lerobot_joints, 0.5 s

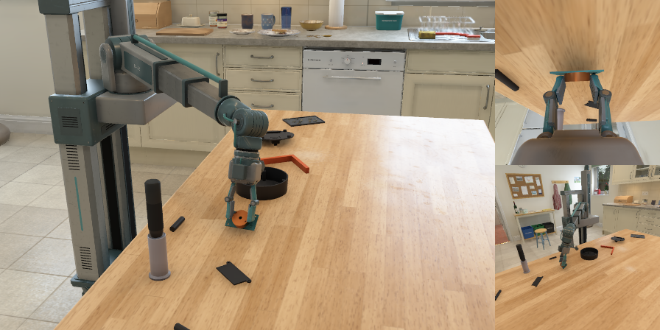R joints 43 85 151 150 -15 -75 -122, 596 -585 47, -5 -31 -95, 99 -14 0, 43. Torso joints 605. Base. Camera 935 -1843 674, -23 91 -36, 97 24 -2
{"j1.pos": 42.8, "j2.pos": 84.6, "j3.pos": 150.9, "j4.pos": 149.9, "j5.pos": -15.4, "j6.pos": -74.6, "j7.pos": -122.1, "grip.pos": 45, "t1.pos": 605.0, "forward.pos": 0.0, "left.pos": 0.0, "turn_left.pos": 0.0}

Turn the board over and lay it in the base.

{"j1.pos": 48.7, "j2.pos": 85.6, "j3.pos": 181.6, "j4.pos": 180.6, "j5.pos": 5.1, "j6.pos": -89.6, "j7.pos": -131.4, "grip.pos": 35, "t1.pos": 605.0, "forward.pos": 0.0, "left.pos": 0.0, "turn_left.pos": 0.0}
